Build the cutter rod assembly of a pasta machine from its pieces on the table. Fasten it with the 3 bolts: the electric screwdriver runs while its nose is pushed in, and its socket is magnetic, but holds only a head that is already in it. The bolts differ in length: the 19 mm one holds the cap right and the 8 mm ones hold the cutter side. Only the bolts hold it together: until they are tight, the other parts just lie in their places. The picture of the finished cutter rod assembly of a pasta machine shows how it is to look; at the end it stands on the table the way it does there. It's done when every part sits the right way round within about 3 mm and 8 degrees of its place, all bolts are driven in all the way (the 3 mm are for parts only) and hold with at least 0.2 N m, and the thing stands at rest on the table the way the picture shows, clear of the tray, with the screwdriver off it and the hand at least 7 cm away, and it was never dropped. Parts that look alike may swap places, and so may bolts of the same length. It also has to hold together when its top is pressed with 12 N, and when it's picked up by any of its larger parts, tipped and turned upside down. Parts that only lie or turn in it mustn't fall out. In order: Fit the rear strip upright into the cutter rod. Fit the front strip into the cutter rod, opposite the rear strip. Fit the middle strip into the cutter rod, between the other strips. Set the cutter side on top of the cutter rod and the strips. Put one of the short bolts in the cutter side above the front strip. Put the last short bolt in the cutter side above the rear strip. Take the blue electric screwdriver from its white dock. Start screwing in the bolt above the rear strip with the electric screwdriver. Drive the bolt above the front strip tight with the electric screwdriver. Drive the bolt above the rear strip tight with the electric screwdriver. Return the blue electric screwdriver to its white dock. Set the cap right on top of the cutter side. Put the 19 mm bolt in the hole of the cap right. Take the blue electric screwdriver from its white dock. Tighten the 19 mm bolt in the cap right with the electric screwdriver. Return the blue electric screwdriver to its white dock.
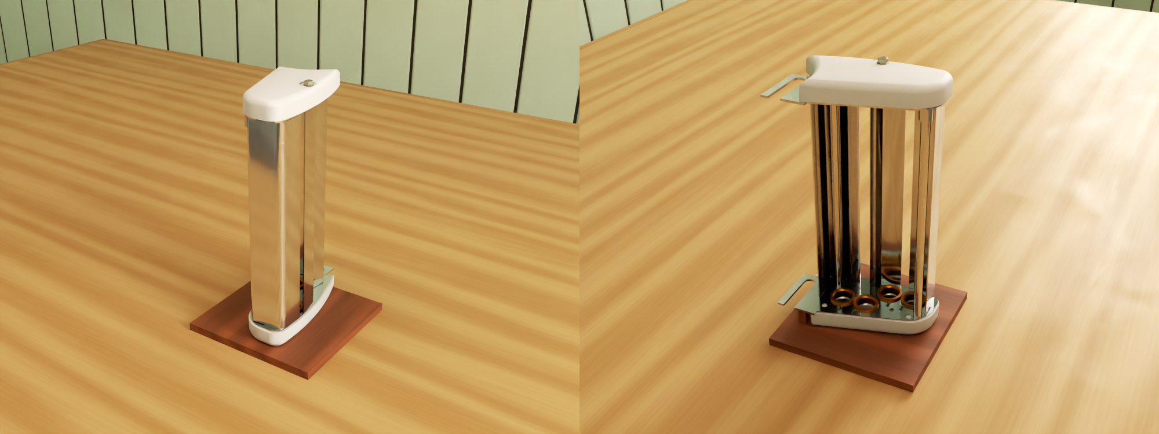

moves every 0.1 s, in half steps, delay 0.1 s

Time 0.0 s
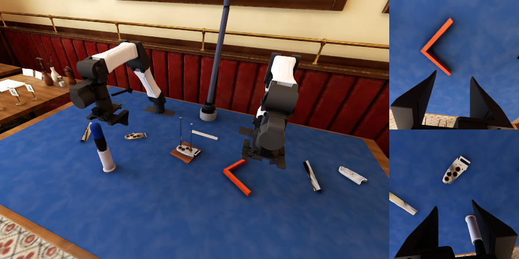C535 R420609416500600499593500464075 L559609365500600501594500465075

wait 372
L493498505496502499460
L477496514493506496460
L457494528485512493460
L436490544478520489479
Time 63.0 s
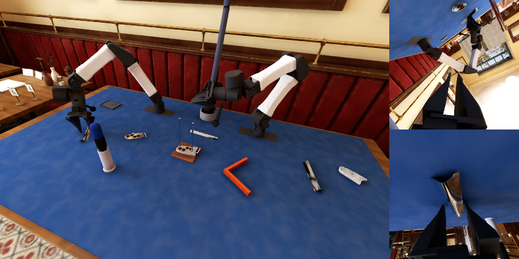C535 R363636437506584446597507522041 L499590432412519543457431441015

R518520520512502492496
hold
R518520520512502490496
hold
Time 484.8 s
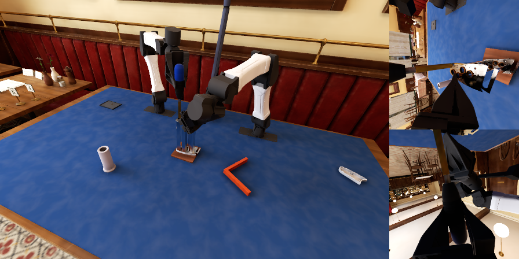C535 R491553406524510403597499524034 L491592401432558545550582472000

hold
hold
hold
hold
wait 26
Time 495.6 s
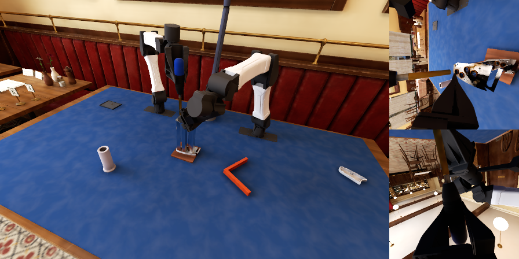C535 R491547405524503403597498524034 L491588401431557546550582472000

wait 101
L506494499495502503500
L515488495489504506500
L521484496477510512500
L523486497466516517500
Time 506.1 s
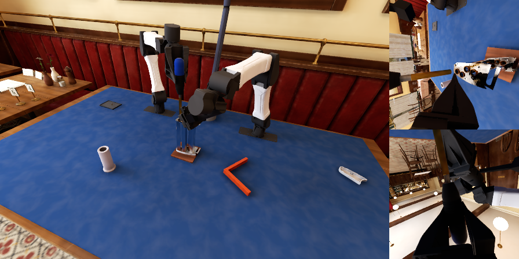C535 R491547405524503403597498524034 L493587401430557544546582466000

L522490501454522525500
L522492504443526531500
L522492504436530534500
L520494502432530533500
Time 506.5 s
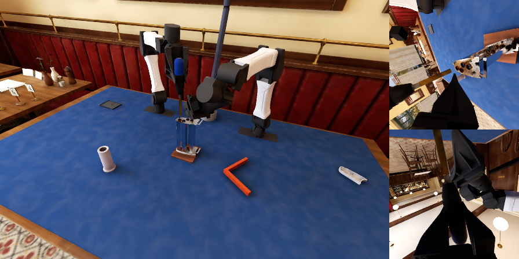C535 R491547405524503403597498524034 L497585401426557536523572434000

R501456496482496486500 L518496502432530531500
R499444494473490480500 L516496501430530531500
R511444478476478477500 L514496501429530528500
R526452454488466477500 L514496501429530526500
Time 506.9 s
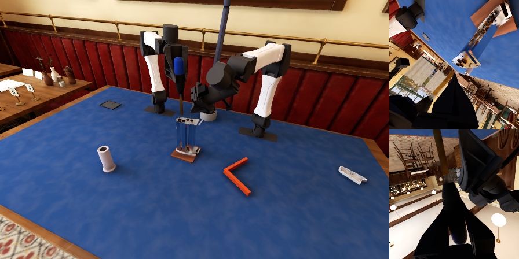C535 R491545403530497405595494530034 L500584402421555527496538408000

R535468440504458480500 L512498500428530524500
R533484439517462485500 L510498500427528520500
R525500450518470490500 L510498500425528517500
R517508467510482492500 L510498500424530513500
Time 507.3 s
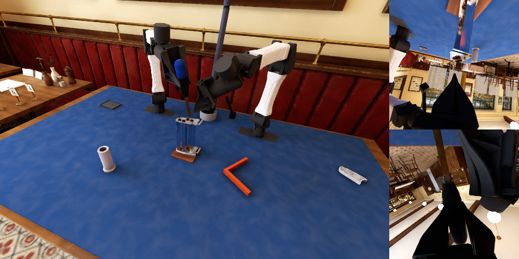C535 R497547393551507415585481550034 L502584402417554516475491404000

R510502482499492494500 L508500502425530509500
L507500504423530505500
L507500506424530501500
L507498506425530497500
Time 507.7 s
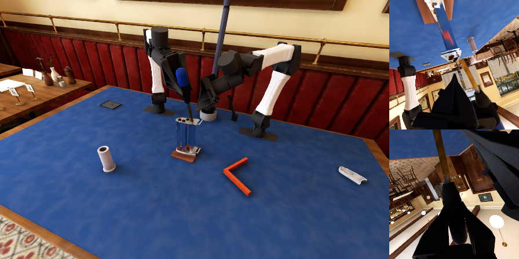C535 R498551391554510417583478551034 L503584403417556506459448425000

L503500507426530493500
R505472495489498494500 L500502508426530491500
L494510509429528489500
L486518507435526491500
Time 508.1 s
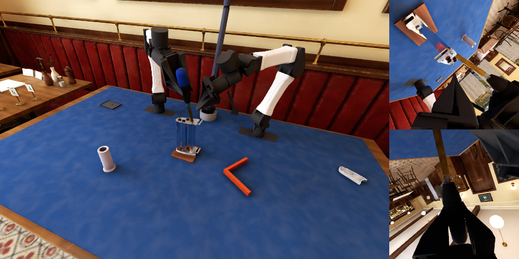C535 R498552391554511417583478551034 L504585405421561495444424465000

R503468496 L479526504451520492500
L477530501469514494500
L480526498484506497500
hold
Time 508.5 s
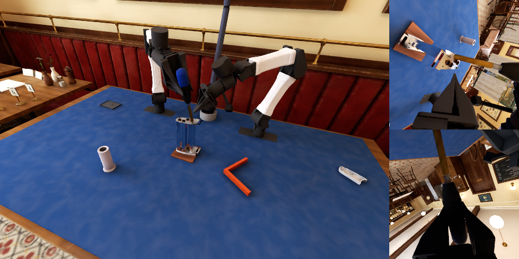C535 R498552391554511417583478551034 L500590405423562488439422489000

hold
hold
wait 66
R504470499487502493500
R502470502487506493500
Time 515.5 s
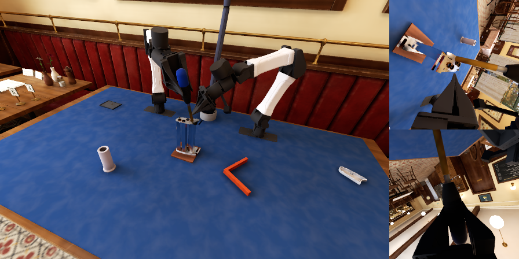C535 R498552391554511417583478551034 L500591405423562488439422489000

R500470502487508493500
hold
hold
hold
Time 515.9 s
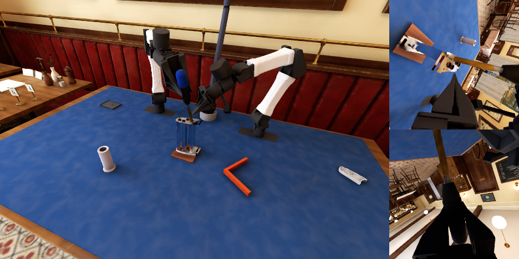C535 R497553392551511415585478548034 L500591405423562488439422489000

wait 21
R505464497
R507466497
R506470499
R504472499
R505472497
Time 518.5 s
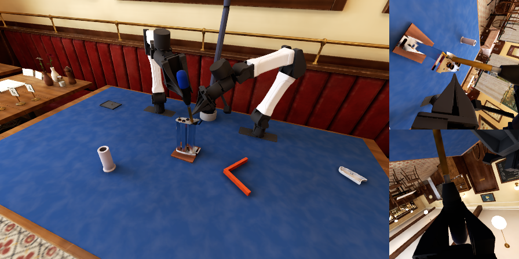C535 R498553393551511415585478548034 L500591405423562488439422489000

hold
hold
hold
hold
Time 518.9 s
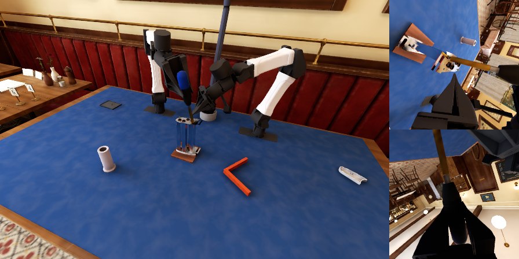C535 R498554393552511415585478549034 L500591405423562488439422489000

hold
hold
hold
hold
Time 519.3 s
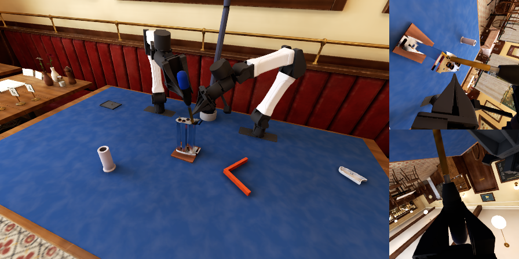C535 R498554393552511415585478549034 L500591405423562488439422489000

hold
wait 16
R506466501484500501500
R515466507480502508500
R522466513477502514500
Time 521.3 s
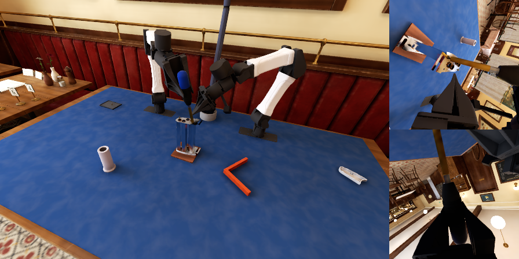C535 R500553394551510415585482549034 L500591405423562488439422489000

R526466513476504516500
R528466514476504516500
R528466514477504514500
R522468511480502508500
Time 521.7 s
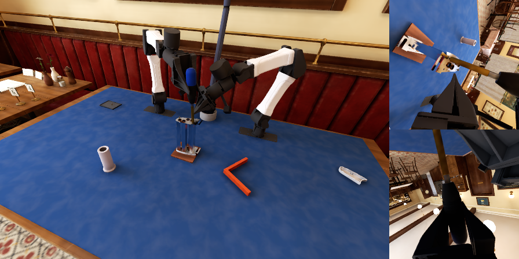C535 R504552397548510413588497548034 L500591405423562488439422489000

R511468504483500503500
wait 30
R500478498491500496500
R500492500496500499500
R500508502504500503500
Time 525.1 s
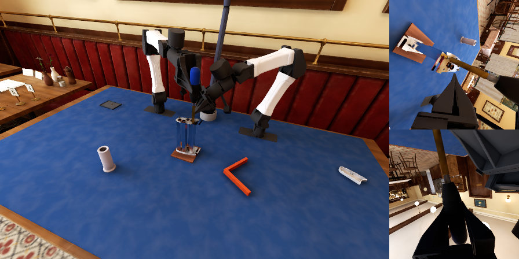C535 R506553398548510413588501548034 L500591405423562488439422489000

R497524505509500506500
R496538509513500509500
R493554513518500512500
R493560513520500514500
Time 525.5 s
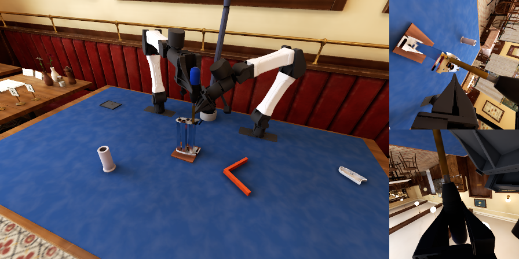C535 R506553398548510413587500549034 L500591405423562488439422489000

R491558513
R491558513
hold
hold
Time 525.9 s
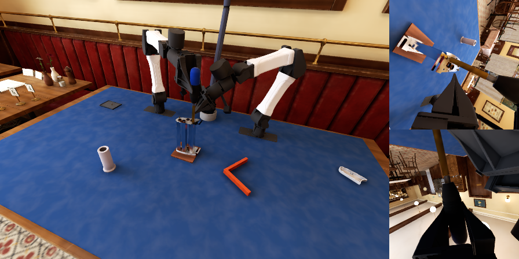C535 R506554398548510413587500549034 L500591405423562488439422489000

hold
hold
hold
hold
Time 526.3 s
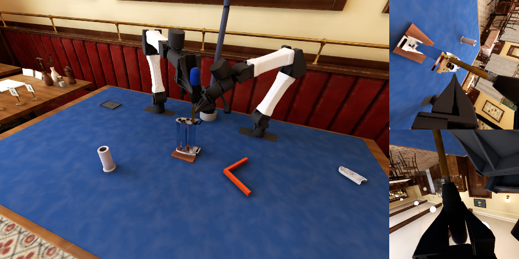C535 R506554398548510413587501549034 L500591405423562488439422489000

hold
hold
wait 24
R489560514523502515500
R488582520531502519500
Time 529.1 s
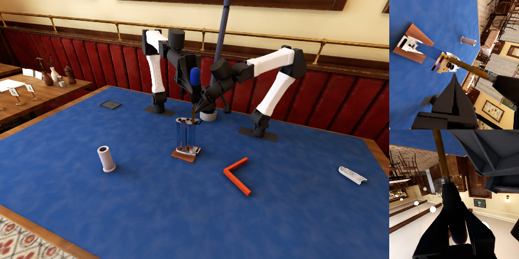C535 R506554398548510413587501549034 L500591405423562488439422489000

R483608525540500525500
R479632534549500530500
R475646544554500534500
R470646545556502534500
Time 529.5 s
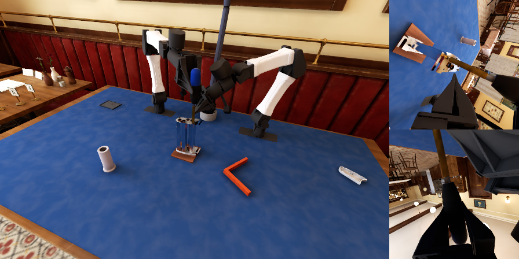C535 R506556398548513413587500549034 L500591405423562488439422489000

hold
hold
R470644545
hold
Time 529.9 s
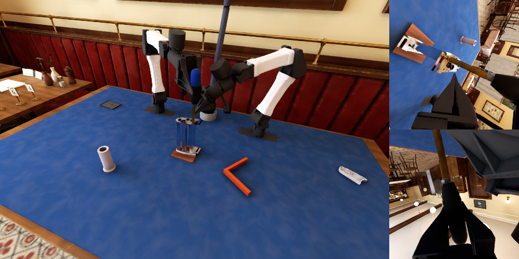C535 R506556398548513413587500549034 L500591405423562488439422489000

hold
hold
hold
hold
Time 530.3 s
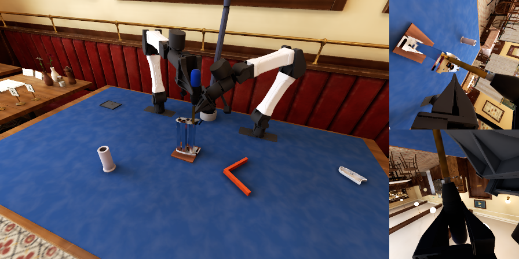C535 R507556398548513413587500549034 L500591405423562488439422489000

R468644545
hold
hold
hold
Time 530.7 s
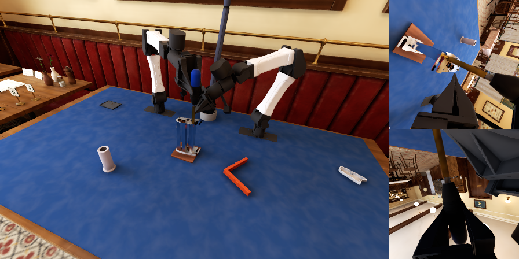C535 R506556398548513413587500549034 L500591405423562488439422489000

R470644545
hold
hold
hold
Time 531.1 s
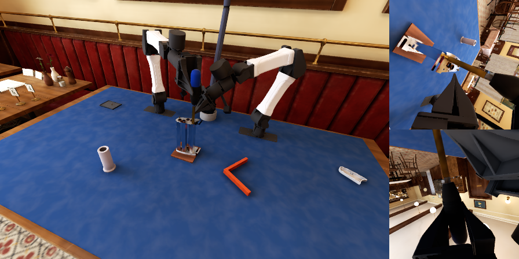C535 R506557398548513413587500549034 L500591405423562488439422489000

hold
hold
hold
R468644545
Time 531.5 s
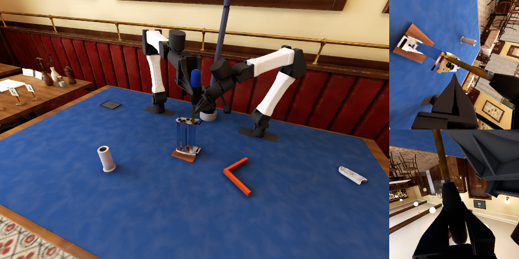C535 R507557398549513414587500549034 L500591405423562488439422489000

hold
hold
hold
hold
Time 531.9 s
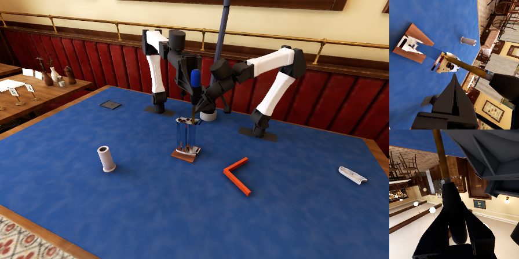C535 R506557398548513414587500549034 L500591405423562488439422489000

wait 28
R471640541553502531500 L496500499
R472626535547502530500 L492508498
R477614530543502527500 L490516498
R480602527538502524500 L488520498
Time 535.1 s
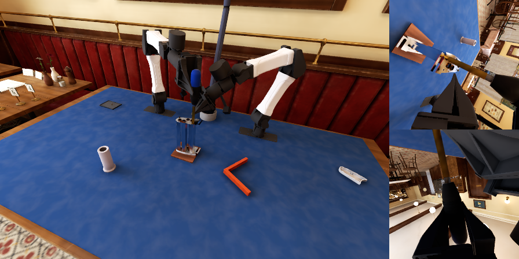C535 R506556398548513413587501549034 L499592405423562488439422490000

R483588521533502519500 L492520498498500500500
R486576518527502516500 L500522502501500494500
R489564514523500515500 L509524504504500491500
R492552511520502512500 L515530507507500487500
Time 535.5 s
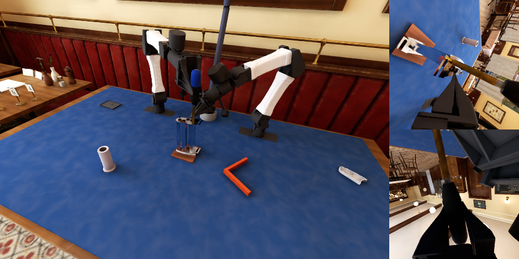C535 R506555398548512413587501549034 L498595405423563488438422490000

R494540509516500510500 L522540511510500484500
R495528505511502506500 L528546512510498480500
R499522504507500504500 L531552517513498478500
R497522504
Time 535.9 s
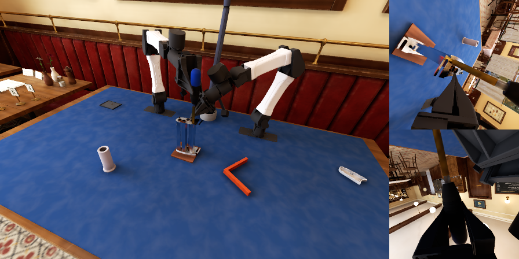C535 R506554398548511413587501549034 L498595405424563488437423490000

hold
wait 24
R498510502504500501500
R498486500497500495500
R498472498491500492500
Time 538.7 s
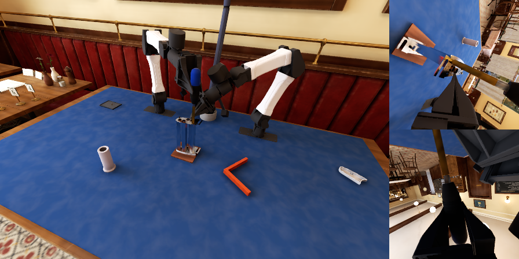C535 R506554398548510413587501548034 L498595405424563488437423490000

R500466498489500492500
R503458496488500489500
R505450497484500489500
R505440497480498486500
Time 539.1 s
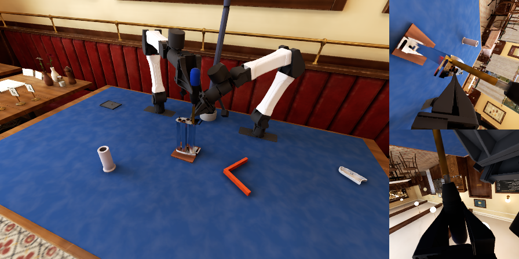C535 R506553398548509413587501548034 L498595405424563488437423490000

R503432495479500485500
R503424495477500483500
R503418495475500483500
R505420495
hold
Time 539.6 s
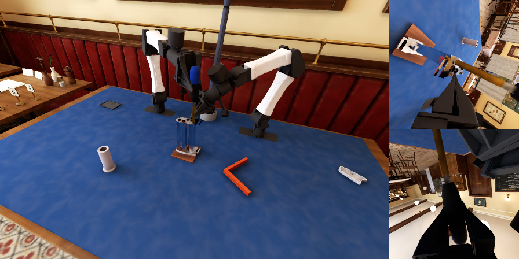C535 R506549397548505413587501548034 L498595405424563488437423490000

hold
hold
hold
hold
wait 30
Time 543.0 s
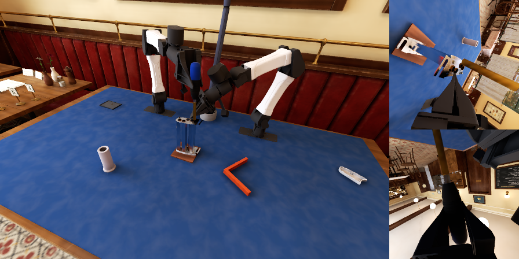C535 R506548397548504413588501548034 L498595405424563488438423490000

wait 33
R500454498484500489500 L532550515
R484450497484506490500 L524536511510498482500
R462446496485512493500 L519520508507500487500
R438450506489518494500 L513506505504500493500
R423458519493520493500 L509494504502500498500
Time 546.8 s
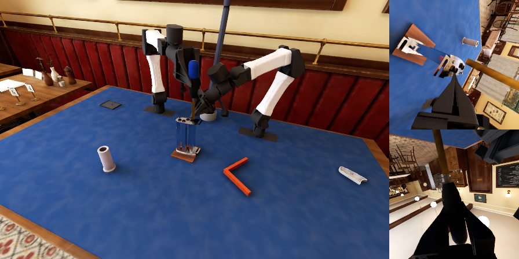C535 R501546397544502410590501544034 L498595405424563488437423490000

R432472535496514491500 L511480504507494504500
R452486543500504490500 L515468505516486510500
R475494534498498491500 L518468504533474519500
R490496520 L513474505546466526500
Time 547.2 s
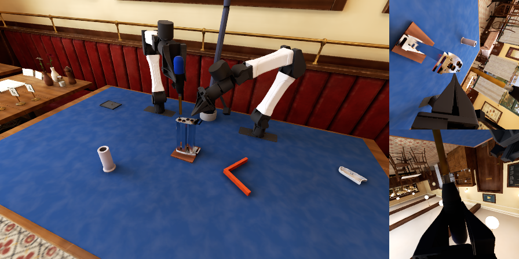C535 R490546404538506408593497538034 L500590405421560487442421482000

R498490508489498492500 L507480506555462530500
L505484507559460531500
L504488509559460529500
L504492509562462527500
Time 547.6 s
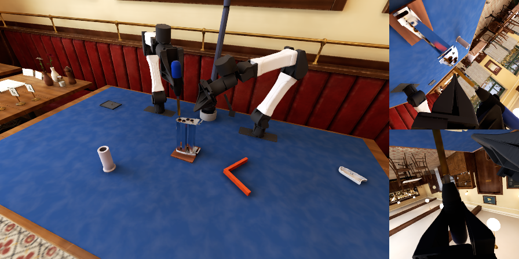C535 R489550406539508408592496538034 L502587406415550486466426442000

L502494509562462525500
L502496509565462522500
L503500507564460517500
L505502507564460515500
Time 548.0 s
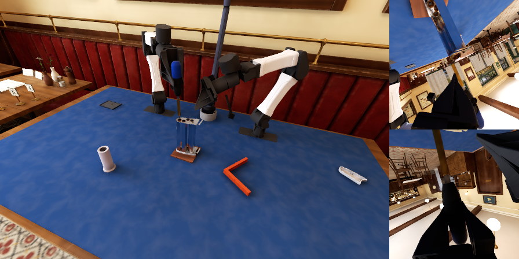C535 R489550406539508408592496538034 L502587408412544483493453412000

L505504505565458513500
L505504505565458511500
L503504505565458511500
L503502505565456511500
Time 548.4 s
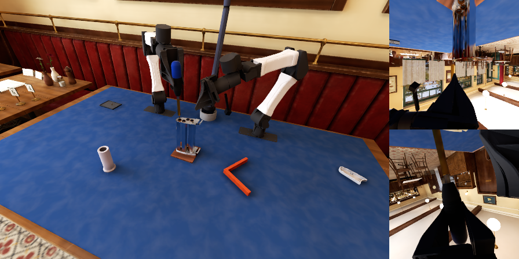C535 R489550406539508408592496538034 L503587409413545479521493402000

L502502502563456511500
L502500500563456509500
L500500498563454509500
L501496496563452509500
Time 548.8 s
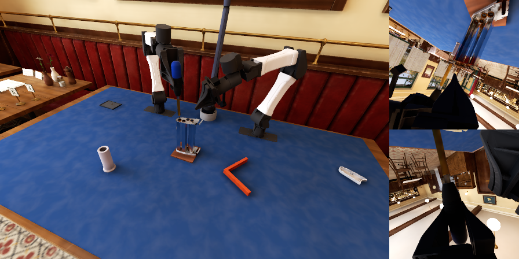C535 R489550406539508408592496538034 L503587410417549474545533417000

L499496496561452511500
L495496493561452511500
L494498489561450513500
L493498484559450512500
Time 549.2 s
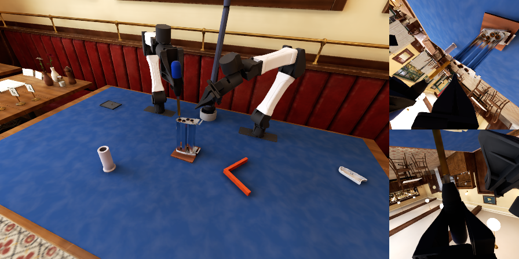C535 R489550406539508408592496538034 L503586409422554470562563453000

L492498478558448514500
L487502473556448514500
L484508470552450513500
L480514467546456514500
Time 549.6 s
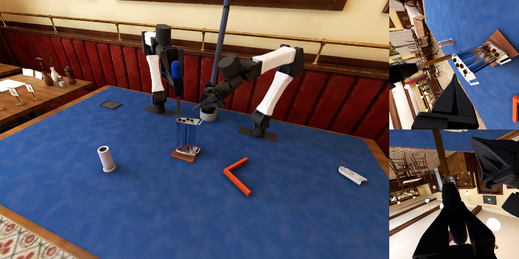C535 R489550406539508408592496538034 L500586405427559466563578501000

L479522471532468511500
L481526476519480506500
L487520485510490502500
hold
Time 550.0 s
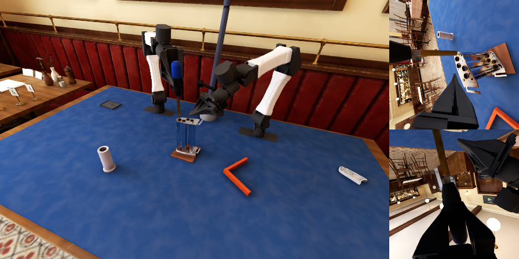C535 R489550406539508408592496538034 L497590400430562465556578527000

hold
hold
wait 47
R507464493487500495500
R514472493487500501500
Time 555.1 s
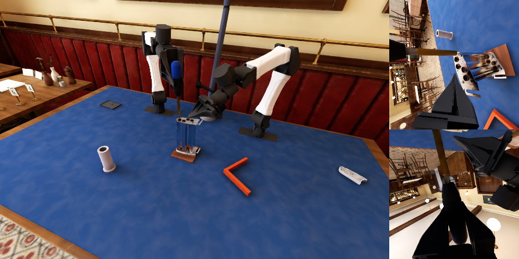C535 R489550406539508408592496538034 L497591400431563465556578528000

R514474493487502503500
R509474494
hold
R503468495489500496500
